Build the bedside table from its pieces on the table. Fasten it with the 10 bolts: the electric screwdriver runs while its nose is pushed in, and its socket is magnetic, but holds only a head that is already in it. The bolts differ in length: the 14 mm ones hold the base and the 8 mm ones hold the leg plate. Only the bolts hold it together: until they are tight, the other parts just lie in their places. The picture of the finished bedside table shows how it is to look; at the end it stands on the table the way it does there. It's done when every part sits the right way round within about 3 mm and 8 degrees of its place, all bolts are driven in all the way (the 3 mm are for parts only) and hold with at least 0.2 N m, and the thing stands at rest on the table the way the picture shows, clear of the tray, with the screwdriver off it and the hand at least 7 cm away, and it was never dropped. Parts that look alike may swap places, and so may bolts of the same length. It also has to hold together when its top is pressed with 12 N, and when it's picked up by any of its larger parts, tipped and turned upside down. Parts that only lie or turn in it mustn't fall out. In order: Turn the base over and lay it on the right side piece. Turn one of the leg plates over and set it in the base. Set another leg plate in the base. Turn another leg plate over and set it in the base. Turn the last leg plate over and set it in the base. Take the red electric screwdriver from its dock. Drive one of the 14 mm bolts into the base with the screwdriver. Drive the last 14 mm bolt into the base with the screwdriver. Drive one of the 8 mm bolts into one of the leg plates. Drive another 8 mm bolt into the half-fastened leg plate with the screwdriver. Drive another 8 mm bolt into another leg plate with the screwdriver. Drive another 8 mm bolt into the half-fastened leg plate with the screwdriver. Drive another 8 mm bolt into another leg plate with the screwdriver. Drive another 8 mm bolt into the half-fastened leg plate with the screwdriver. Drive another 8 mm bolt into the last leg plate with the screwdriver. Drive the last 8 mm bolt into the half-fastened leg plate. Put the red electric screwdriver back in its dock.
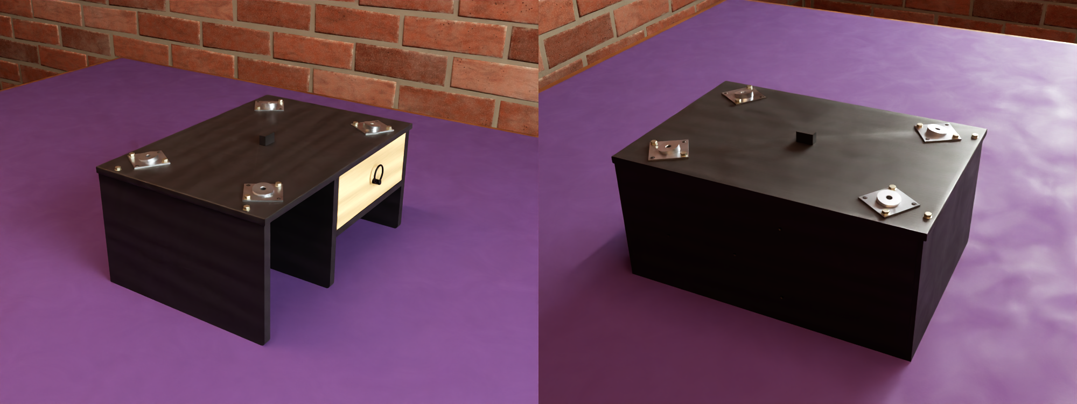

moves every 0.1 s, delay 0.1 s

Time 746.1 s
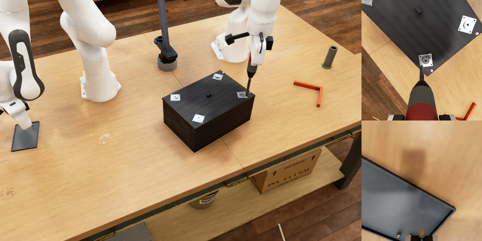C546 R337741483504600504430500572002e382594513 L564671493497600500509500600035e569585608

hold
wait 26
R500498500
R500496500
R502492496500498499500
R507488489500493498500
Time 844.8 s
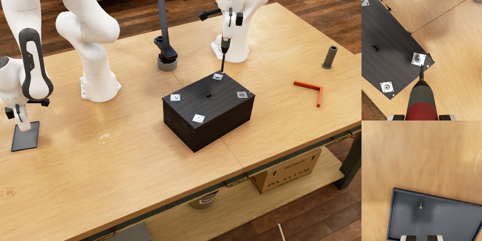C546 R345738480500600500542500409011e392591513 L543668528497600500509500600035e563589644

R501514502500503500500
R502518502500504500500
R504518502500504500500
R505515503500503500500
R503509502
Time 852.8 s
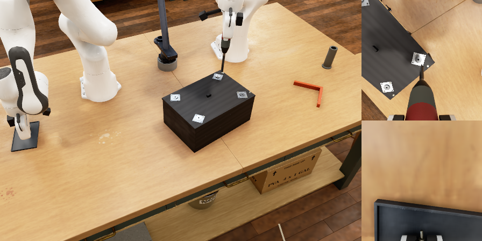C546 R343749479500600500537500407010e383599503 L543668528497600500509500600035e563589644

R500490500500504500500
R500487500500509500500
R500488500500513500500
R500492499500516500500
R501495500500519499500
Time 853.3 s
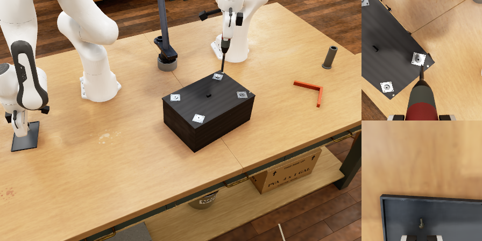C546 R343743479500600500523500403010e388595506 L543667528497600500509500600035e563589644

R501497500500519499500
R501499500500519500500
R501500499501518500503
R500499499501519500500
R500499500500519500500
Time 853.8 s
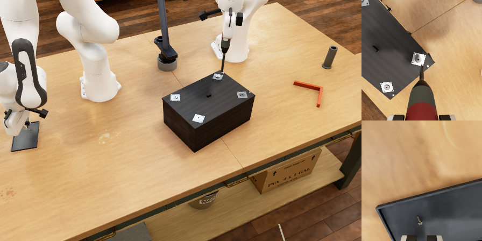C546 R343742479501600501488501401010e391595506 L543668528497600500509500600035e563589644

R500499500500519500500
R501499500500518500503
R501498500501518500503
R501499500501518499495
R500499500500518499500
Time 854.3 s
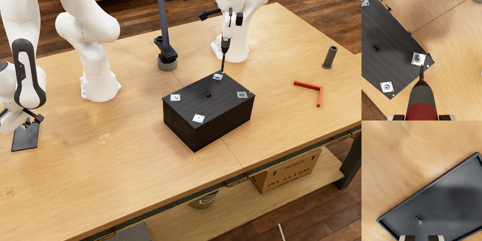C546 R344742479501600501455501411007e393595505 L543667528497600500509500600035e563589644

R500499500500519500500e506501497
R501498500500519500500
R501499499501518500500
R500499500501518500500 L500499500
R501499500501518500500
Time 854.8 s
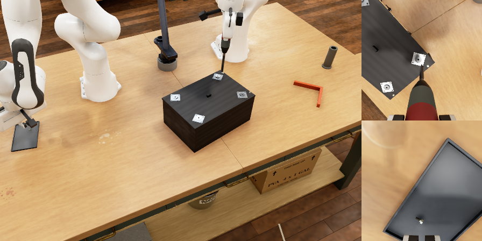C546 R344741479502600501427502431006e395595504 L543668528497600500509500600035e563589644

R501498500500519500500
R501498500500519500500
R501499500501518500500
R501499501501518500500
R502499501501518500500
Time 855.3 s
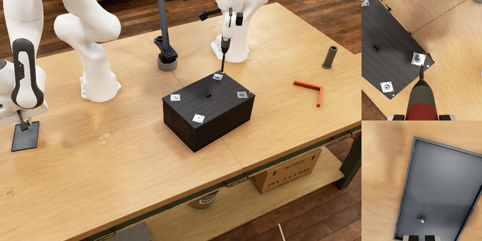C546 R344741479503600501408503460006e397595504 L543668528497600500509500600035e563589644

R501499501500519500500
R501499500500519500500
R501499501501519500500
R502499501501518500500
R501499501501518500500
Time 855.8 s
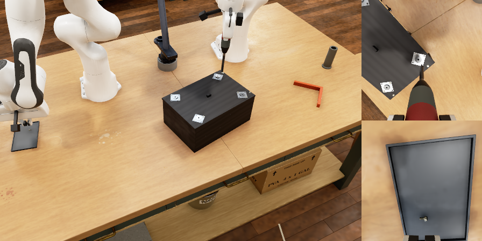C546 R345740479503600501400503491006e398594504 L543668528497600500509500600035e563589644

R501499501501518500500
R501499501501518500500
R502499501501519500500e507501498
R502499501500519500500
R502499501500518500500
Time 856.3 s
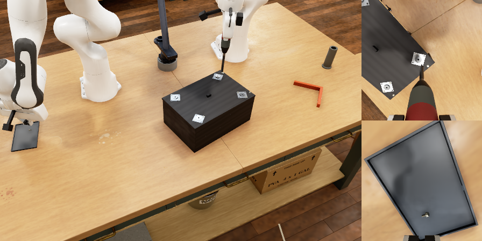C546 R346739480503600502403503525006e401594504 L543667528497600500509500600035e563589644

R502499501501518500500
R502499500501519500500
R502499501501519500500
R502499501501518500500
R502499501501518500500
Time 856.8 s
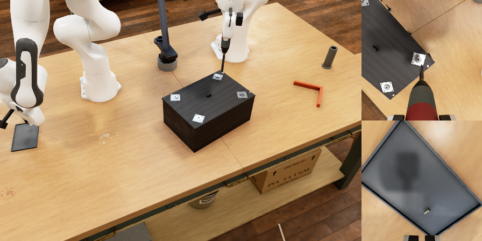C546 R347739481504600501418502557006e403594503 L543668528497600500509500600035e563589644

R501499501501518500500
R501499501501519500500
R501499501501519500500e507501497
R502499501501518499500
R502499501501517500500
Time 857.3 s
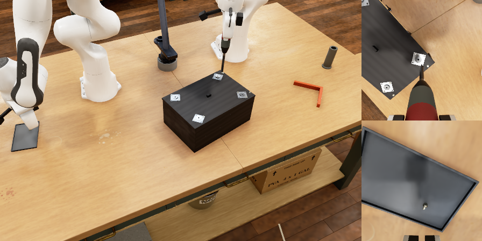C546 R348738481505600502445501583006e406595503 L543668528497600500509500600035e563589644

R501499501501515500500
R501499501501511500500
R501499500500507500500
R501500500500503500500
hold
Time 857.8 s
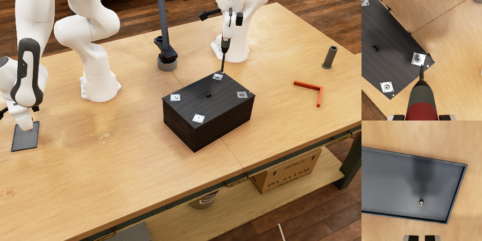C546 R348738481505600502464500593006e408595503 L543668528497600500509500600035e563589644

hold
hold
hold
hold
hold
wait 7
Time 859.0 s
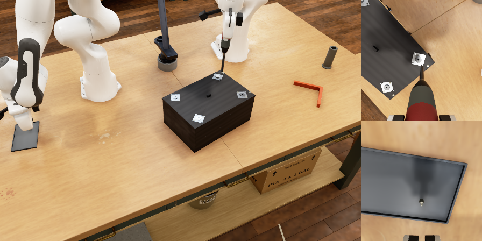C546 R348738482505600502464500593006e408595502 L543668528497600500509500600035e563589644

hold
hold
hold
hold
hold
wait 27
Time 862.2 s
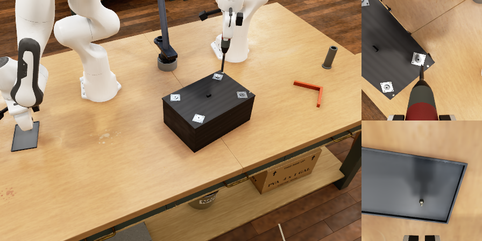C546 R348738482505600502464500593006e408595502 L543668528497600500509500600035e563589644

hold
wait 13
R499501500
R499503500
R498506501e493503495
R497509501501500501500e487503495
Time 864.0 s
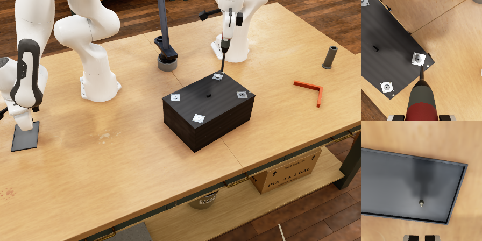C546 R348739481505600502463500593006e407596501 L543668528497600500509500600035e563589644

R497511501e483504494
R497512500500499500500e482505494
R498512500e481505495
R499511498e482504497
R500508498e484503499
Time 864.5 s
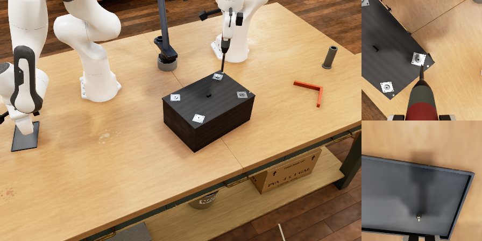C546 R347744482505600503463499593006e400598498 L543668528497600500509500600035e563589644

R500505498499500499500
R500503499
hold
R500500500
hold
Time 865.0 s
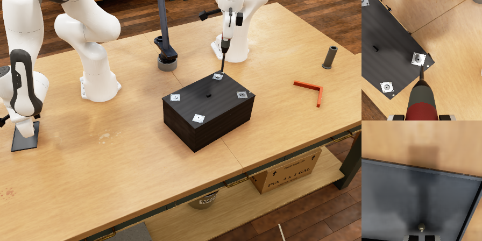C546 R347747481505600502463500593006e395599498 L543668528497600500509500600035e563589644

hold
hold
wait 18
R500501500
R500502500
R500503500
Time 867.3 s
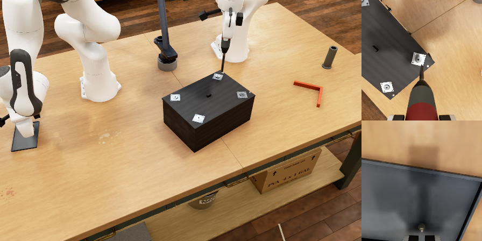C546 R347747481505600502462500593006e395599497 L543668528497600500509500600035e563589644

R500503500
hold
R500502499
R500502499
R500502500
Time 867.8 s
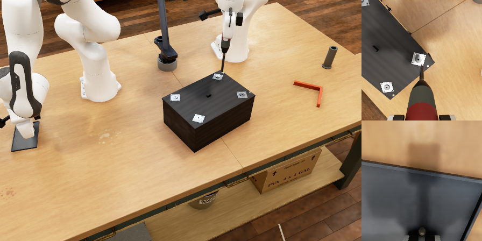C546 R347748481505600502462500593006e394600496 L543668528497600500509500600035e563589644

R500501501
hold
hold
R500500500500500500497
hold
hold
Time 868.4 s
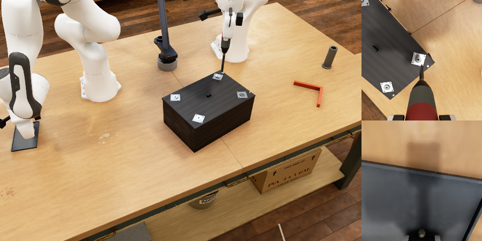C546 R347749481505600502462500593003e394600496 L543668528497600500509500600035e563589644

hold
hold
hold
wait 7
R500499500500500500497
R500496501
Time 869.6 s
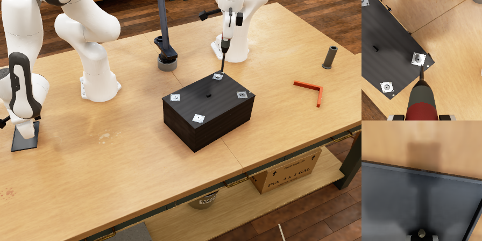C546 R347749481505600502462500593002e394600496 L543668528497600500509500600035e563589644

R501491501
R500486500500500500504
R500483498
R500486499
R500491499
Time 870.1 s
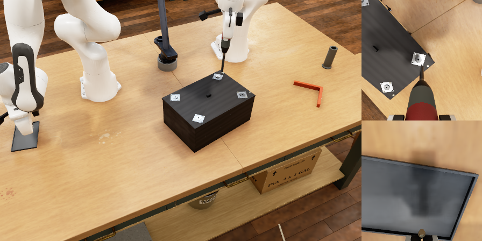C546 R347742481505600502463500593002e397595503 L543668528497600500509500600035e563589644

hold
R500499500
hold
hold
hold
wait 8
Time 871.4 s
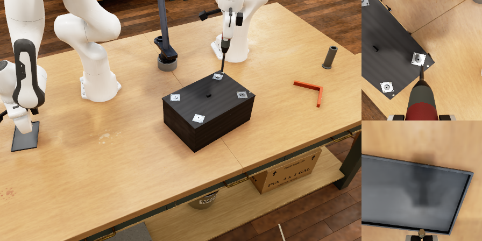C546 R347741481505600502463500593002e397595504 L543668528497600500509500600035e563589644

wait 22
L500501500
L501506500
L501511500
L501509500
L500504500
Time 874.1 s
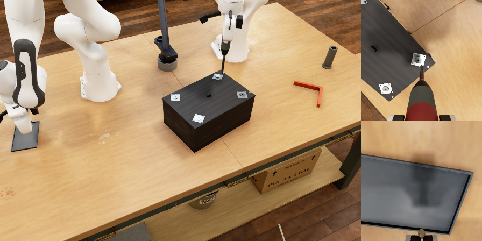C546 R347741481505600502463500593002e397595504 L543671528497600500509500600035e563589643

hold
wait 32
R500499500
R501497499
R502494497500498500500
R505489490500494498500
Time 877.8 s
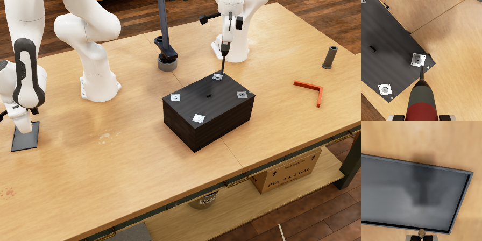C546 R347740480505600502462500593002e398594506 L543671528497600500509500600035e563589642

R508485481499489497500
R511484474499485496500
R514485471499483495500
R516487471499482494500
R518488471498482494500
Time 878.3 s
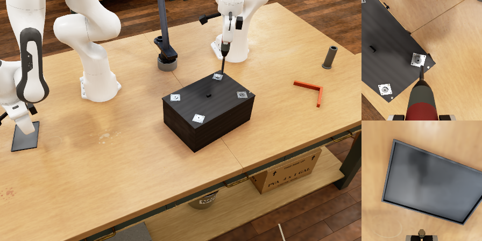C546 R352734471510599503444503583002e399591512 L543671528497600500509500600035e563589642

R522488473498482494500
R526488475498482494500
R529488479498482494500
R532488481498481494500
R534487483497482494500 L500501500
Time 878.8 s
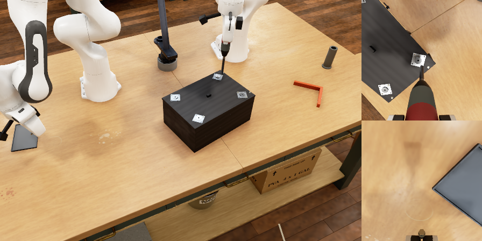C546 R365727456520598505419514557002e401589516 L543671528497600500509500600035e563589642

R537487485497482494500 L500504500
R538487487496482494500 L500504500
R540487488496482493500 L501503500
R540487490496483493500 L501504500
R541487491496483493500 L500504500
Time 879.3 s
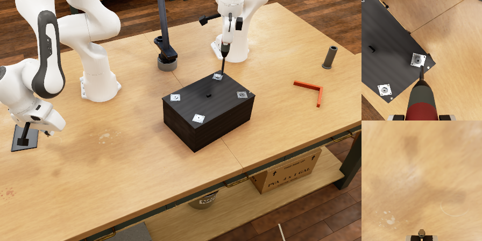C546 R385721449528596507407526526002e402587523 L543672528497600501509500600035e563588642

R540487493496483493500
R540487495495482493500 L500504501
R540487496495483493500 L500504501
R541488498495483493500
R541488500494483493500
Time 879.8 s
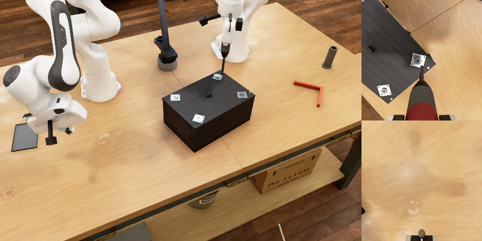C546 R406714446537592510407537494002e403586528 L543673528497600501509500600035e563588642

R540488502494483493500 L500504501
R539489503493484493500
R538489504493484493500 L500504501
R537488505493484493500
R535488506493484493500
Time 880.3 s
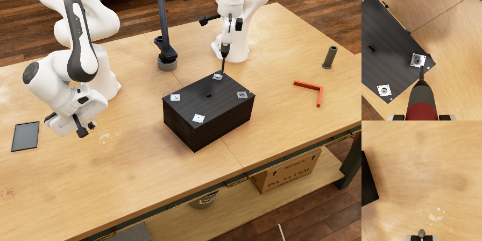C546 R425708447544589511418545465002e402585532 L543673528497600500509500600035e563588642

R533488508493484492500 L500504501
R533488509493484492500
R532488510492484492500
R530488511492484493500 L500504500
R529487511491485493500
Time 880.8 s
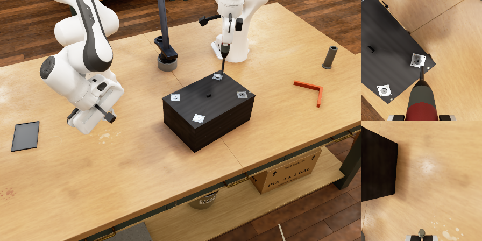C546 R444702452552584514441547434002e401585537 L543673528497600500509500600035e563588642

R529486511491485492500
R528486510491485492500 L500504501
R528486509491485492500
R528486508491486492500
R527486507490486492500
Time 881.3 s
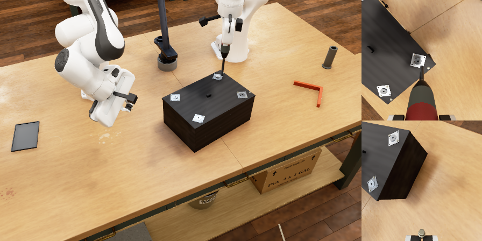C546 R459694457559579515468540414002e398585541 L543673528497600500509500600035e563588642

R527487505490486492500
R528488504490486492500
R530494505490486492500
R532500506491488492500
R528507506494492495500 L500504500
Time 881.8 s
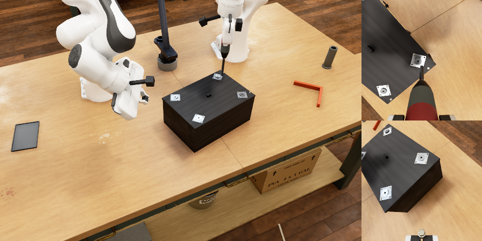C546 R472689460565574517494527404002e398585540 L543673528497600500509500600035e563588642

R521511504497496497500
R513510503
R507507502
R503503500
hold
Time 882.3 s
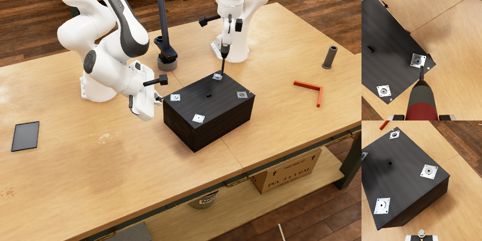C546 R482693462568571518504522402002e404585535 L543673528497600501509500600035e563588641

hold
hold
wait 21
L500502501
L500499501
L500495501
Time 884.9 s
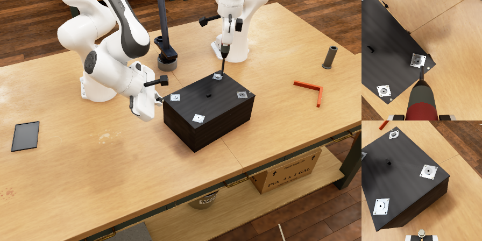C546 R482694462568571518503522402002e404585535 L543673528497600500509500600035e563588642

L500490500
L496482491501497502500
L492476478502493504500
L487478465503489506500
L482481457504486508500
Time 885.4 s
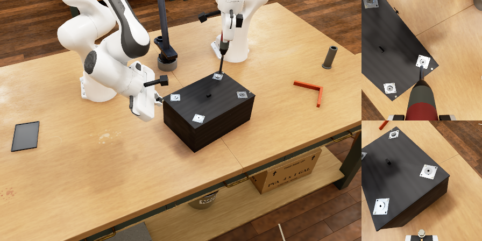C546 R482693462568571518503522402002e404585535 L540665520492600502500498600035e563587635

L480484453505485508500
L481484452505485508500
L480484453505485508500
L480485453505485508500
L480485453505486508500
